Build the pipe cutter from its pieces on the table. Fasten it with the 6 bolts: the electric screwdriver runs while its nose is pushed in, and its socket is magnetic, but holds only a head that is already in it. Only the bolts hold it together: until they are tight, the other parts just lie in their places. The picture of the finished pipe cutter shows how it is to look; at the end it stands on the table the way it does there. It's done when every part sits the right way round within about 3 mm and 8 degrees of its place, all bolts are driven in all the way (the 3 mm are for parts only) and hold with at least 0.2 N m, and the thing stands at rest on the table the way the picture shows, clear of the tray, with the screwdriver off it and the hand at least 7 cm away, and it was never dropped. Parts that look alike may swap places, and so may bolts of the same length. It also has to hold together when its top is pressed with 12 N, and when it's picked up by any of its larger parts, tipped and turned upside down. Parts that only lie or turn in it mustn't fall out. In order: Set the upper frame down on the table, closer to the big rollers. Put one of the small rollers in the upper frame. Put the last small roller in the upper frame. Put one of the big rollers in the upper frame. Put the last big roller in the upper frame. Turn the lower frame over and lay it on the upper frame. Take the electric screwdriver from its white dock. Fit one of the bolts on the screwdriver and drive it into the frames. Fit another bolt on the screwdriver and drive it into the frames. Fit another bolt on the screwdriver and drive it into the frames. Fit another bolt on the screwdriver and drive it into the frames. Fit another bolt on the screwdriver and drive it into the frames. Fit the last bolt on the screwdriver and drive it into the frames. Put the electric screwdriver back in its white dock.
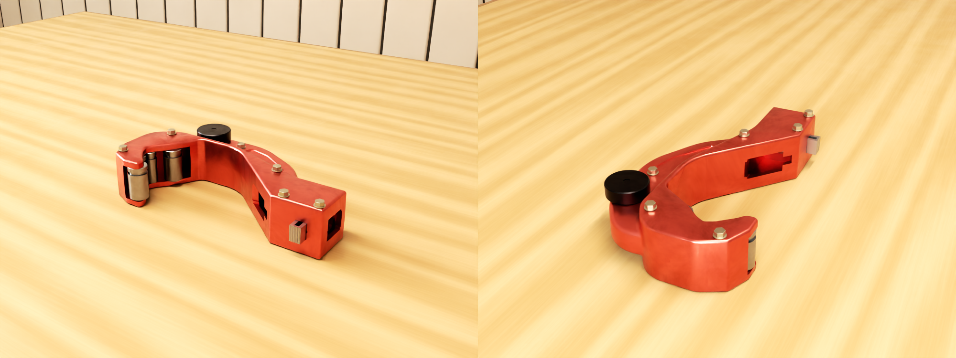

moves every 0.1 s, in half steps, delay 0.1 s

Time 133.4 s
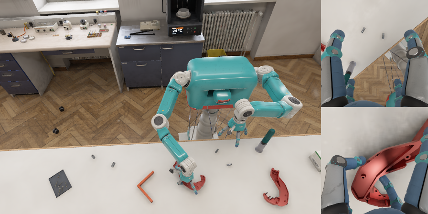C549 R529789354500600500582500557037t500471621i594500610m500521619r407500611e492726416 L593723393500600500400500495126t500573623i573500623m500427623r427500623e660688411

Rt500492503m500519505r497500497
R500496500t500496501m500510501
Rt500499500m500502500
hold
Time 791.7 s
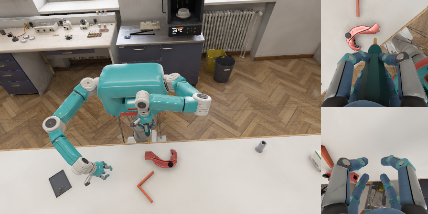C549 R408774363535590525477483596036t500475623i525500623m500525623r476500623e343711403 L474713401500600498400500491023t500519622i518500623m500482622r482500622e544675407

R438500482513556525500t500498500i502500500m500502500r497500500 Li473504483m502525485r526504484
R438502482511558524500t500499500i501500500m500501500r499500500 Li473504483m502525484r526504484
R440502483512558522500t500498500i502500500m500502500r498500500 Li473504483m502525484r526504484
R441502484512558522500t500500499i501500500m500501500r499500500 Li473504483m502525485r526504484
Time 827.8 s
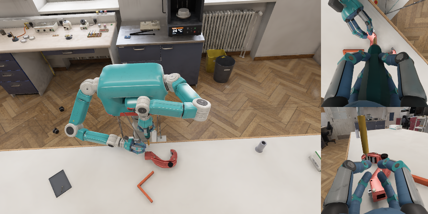C549 R463768398597509478479576438020t500483623i517500623m500517623r483500623e343759433 L473723401498600500501500600023t500519622i518500623m500482622r481500622e545683404

R495500431538494529500r501500500 L500496500i473504483m502524485r526504484
R502498448531496525500 L500502500i473504483m502524485r526504484
R504498463527498521500e528396428 L500508503i473504483m502524485r526504484
R506498467525500520500 L500508503t500481488i473504483m502524485r526504484
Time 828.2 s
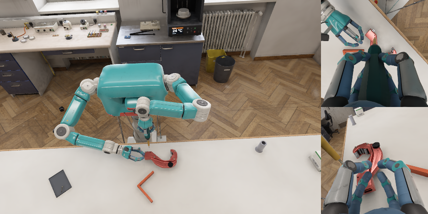C549 R463770385594532487466584458019t500484623i517500623m500517623r484500623e344736411 L473724401498600500501500600023t500519622i518500623m500482622r481500622e545683404

R510498466528500526500i499500500m500499500e535452467 L501514499i473504483m502524485r526504484
R520502466538498532500e551466471 L501522499i473504483m501524485r526504484
R530502476546500536500t500502499i497500499m500497499r504500499 L503526500t500481489i473504483m501524485r526504484
R541502491547502540500t500501500i499500500m500499500r501500500 L504526498i473504483m501525485r526504484
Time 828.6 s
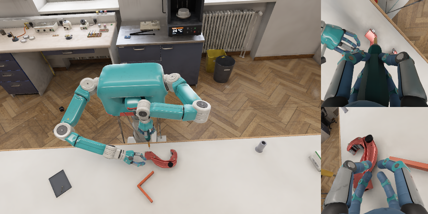C549 R465771378585552498448583479019t500484623i516500623m500516623r484500623e353723402 L473729400498600500501500600023t500519622i518500623m500482622r481500622e545686404

R550502508545504543500 L501516499i473504483m501525485r526504484
R559504527542504543500 Li473504483m501525485r526504484
R564506542542506543500 Li473504483m501525485r526504484
R565506551539506541500 L500494503i473504483m501525485r526504484
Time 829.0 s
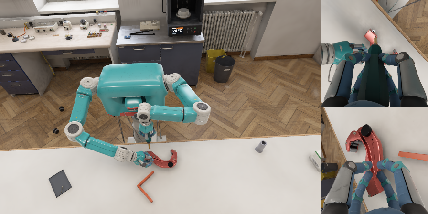C549 R477773381565574518424565507017t500485623i515500623m500515623r485500623e374714396 L474733400498600500501500600023t500519622i518500623m500482622r481500622e546689404

R555506547530506535500 Li473504483m501525485r526504484
R540508539521504527500 Li473504483m501525485r526504484
R524512524514504518500 Li473504483m501525485r526504484
R510520509 Li473504483m501525485r526504484
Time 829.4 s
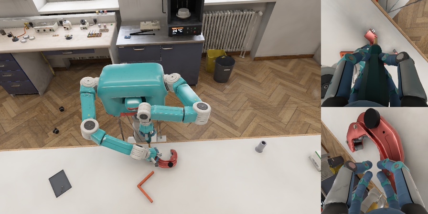C549 R487775390547582533412542522017t500485623i515500623m500515623r485500623e395711397 L474733400498600500501500600023t500519622i518500623m500482622r481500622e546689404

R504524501 Li473504483m501525485r526504484
R501520501 Li473504483m501525485r526504484
R501510501 Li473504483m501525485r526504484
Rm500501501 Li473504483m501525485r526504484
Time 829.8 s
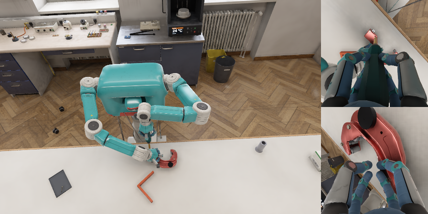C549 R488780390546582533412540523015t500485623i514500622m500513622r485500623e399714399 L474733400498600500501500600023t500519622i518500623m500482622r481500622e546689404

Ri501500501 Li473504483m501525485r526504484
Rm500504502 Li473504483m501525485r526504484
R499504504i502500502 Li473504483m501525485r526504484
Ri503500502m500506502 Li473504483m501525485r526504484
Li473504483m501525485r526504484
Ri504500502m500507503 Lt500482490i473504483m501525485r526504484
Li473504483m501525485r526504484
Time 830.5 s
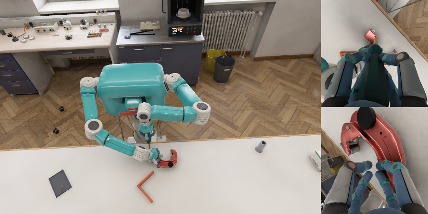C549 R488780390546582533411540523013t500485623i513500622m500512622r485500623e400714399 L474733400498600500501500600023t500519622i518500623m500482622r481500622e546689404

Ri505500502m500508503 Li473504483m501525485r526504484
Rm500508503 Li473504483m501525485r526504484
Ri505500502m500509503 Li473504483m501525485r526504484
Ri506500502 Li473504483m501525485r526504484
Rm500509503 Li473504483m501525485r526504484
Ri506500503m500510503 Li473504483m501525485r526504484
Ri506500503 Li473504483m501525485r526504484
Rm500510503 Li473504483m501525485r526504484
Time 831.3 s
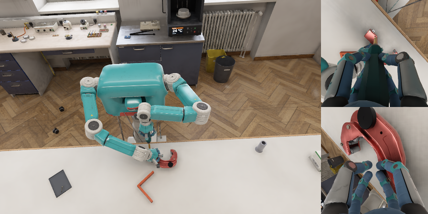C549 R488780390546582533411540523015t500485623i514500623m500513623r485500623e400714399 L474733400498600500501500600023t500519622i518500623m500482622r481500622e546689404

Ri507500503m500510503 Li473504483m501525485r526504484
Rm500510503 Li473504483m501525485r526504484
Li473504483m501525485r526504484
Rm500510503 Li473504483m501525485r526504484
Ri508500503 Li473504483m501525485r526504484
Rm500511503 Li473504483m501525485r526504484
Li473504483m501525485r527504484
L500498500i473504483m501525485r527504484
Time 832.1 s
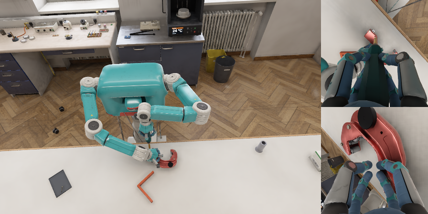C549 R488780390546582533411540523016t500485623i514500623m500514623r485500623e400714399 L474733400498600500501500600023t500519622i518500623m500482622r481500622e546689404

L501502499i473504483m501525485r527504484
Ri508500503m500510504 L500506497i473504483m501525485r527504484
L499506499i473504483m501525485r527504484
L499504501i473504483m501525485r527504484
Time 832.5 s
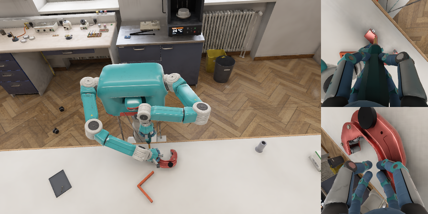C549 R488779390546582533411540523016t500485623i514500623m500515623r485500623e400714399 L474734399498600500501500600023t500519622i518500623m500482622r481500622e546690404

Ri509500503 L501502501i473504483m501525484r527504483
L501500501i473504483m501525484r527504483
Li473504483m501525484r527504483
Li473504483m501525485r527504484
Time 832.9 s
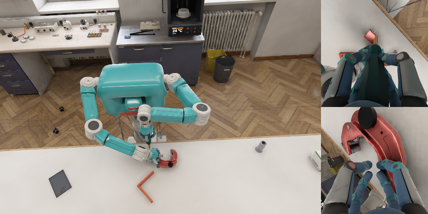C549 R488779390546582533411540523017t500485623i514500623m500515623r485500623e400714399 L474736399498600500501500600023t500519622i518500623m500482622r481500622e546691404

Li473504483m501525484r527504483
Li473504483m501525484r527504483
Li473504483m501525484r527504483
Li473504483m501525484r527504483
Ri509500502 Li473504483m501525484r527504483
Li473504483m501525484r527504483
Li473504483m501525484r527504483
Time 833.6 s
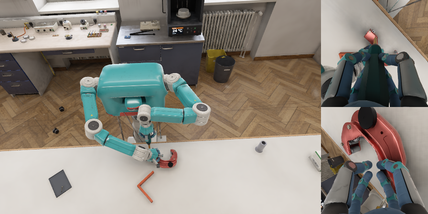C549 R488779390546582533412540523017t500485623i515500623m500515623r485500623e400714399 L474736399498600500501500600023t500519622i518500623m500482622r481500622e546691404

Ri508500503 Li473504483m501525484r527504483
Li473504483m501525484r527504483
Li473504483m501525484r527504483
Rm500510504 Li473504483m501525484r527504483
Ri507500503 Li473504483m501525484r527504483
Li473503483m501525484r527503483
Li473503483m501525484r527503483
L500498500i473503483m501525484r527503483
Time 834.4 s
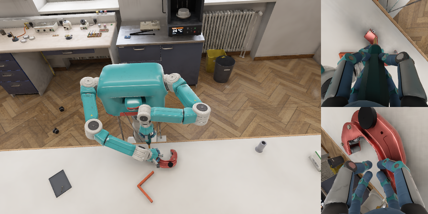C549 R488779390546582533412540523017t500485623i516500623m500515623r485500623e399714399 L474736399498600500501500600023t500519622i518500623m500482622r481500622e546691404

L500502500i473503483m501525484r527503483
Ri506500504 L500504500i473503483m501525484r527503483
L501504501i473503483m501525484r527503483
L500502503i473503483m501525484r527503483
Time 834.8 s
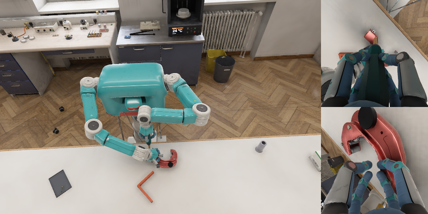C549 R488779390546582533412541523017t500485623i515500623m500515623r485500623e399714399 L474737399498600500501500600023t500519622i518500623m500482622r481500622e546691404

L500502503i473503483m501525484r527503483
L499504501i473503483m501525484r527503483
Ri507500502 L500506500i473503483m501525484r527503483
Rm500510503 L500504500i473503483m501525484r527503483
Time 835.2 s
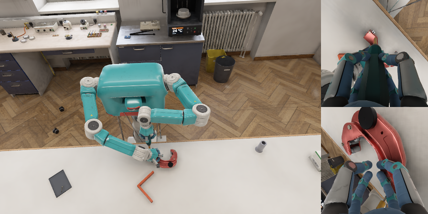C549 R488779390547582533412541523017t500485623i515500624m500515624r485500623e399714399 L473739399498600500501500600023t500519622i518500623m500482622r481500622e546693404

L500504500i473503483m501525484r527503483
L500504500i473503483m501525484r527503483
L500504500t500482491i473503483m501525484r527503483
L500504500i473503483m501525484r527503483
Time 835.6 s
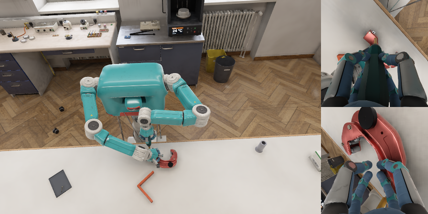C549 R488779390546582533412541523017t500485623i515500623m500515623r485500623e399714399 L474742399498600500501500600023t500519622i518500623m500482622r481500622e546694404

L500504500i473503483m501525484r527503483
L500502500i473503483m501525484r527503483
R500498500m500509503 L501496501i473503483m501525484r527503483
Li473503483m501525484r527503483
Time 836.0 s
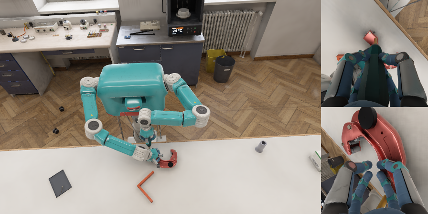C549 R488779390546582533412541523017t500485623i515500623m500515623r485500623e399714399 L473743399498600500501500600023t500519622i518500623m500482622r482500622e546695403

Li473503483m501525484r527503483
Ri505500501 L499496501i473503483m501525484r527503483
Ri504500501m500506502 Li473503483m501525484r527503483
Li473503483m501525484r527503483
Ri503500501m500505502 Lt500482490i473503483m501525484r527503483
Li473503483m501525484r527503483
Ri502500501m500504502 Li473503483m501525484r527503483
R499504501 L500502500i473503483m501525484r527503483
R499506501i501500501m500503502 L500506500i473503483m501525484r527503483
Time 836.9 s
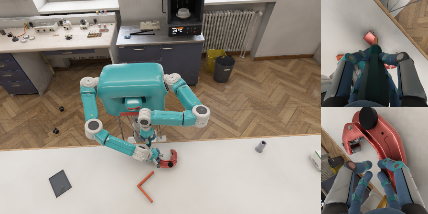C549 R488779390546582533412540523019t500485623i517500624m500517624r485500623e400713399 L473743399498600500501500600023t500519622i518500623m500482622r482500622e546695403

R499508501i501500500 L501506501i473503483m501525484r527503483
Ri501500500m500503501 L501506501i473503483m501525484r527503483
R500508503 Li473503483m501525485r526503484
Ri501500501 Li473503483m501525485r526503484
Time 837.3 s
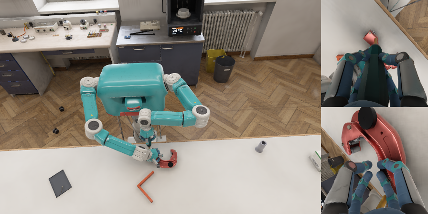C549 R488779390546582533412541523016t500485623i515500623m500515623r485500623e400714399 L473743399498600500501500600023t500519622i518500623m500482622r482500622e546695404

R501508501 Li473503483m501525485r526503484
Li473503483m501525485r527503484
R500508503 L501504501i473503483m501525484r527503483
Ri503500502m500507503 Li473503483m501525484r527503483
